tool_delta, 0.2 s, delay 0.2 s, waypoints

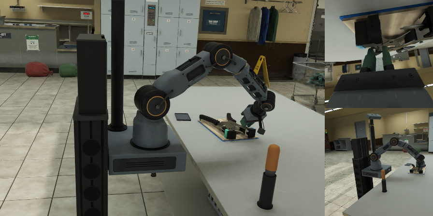R 429 501 1467, -25 77 59, -92 0 -39, 20. Base. Camera 567, 1 29 96, 100 -5 0

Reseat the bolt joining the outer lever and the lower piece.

R499500497499500499497 B500500500
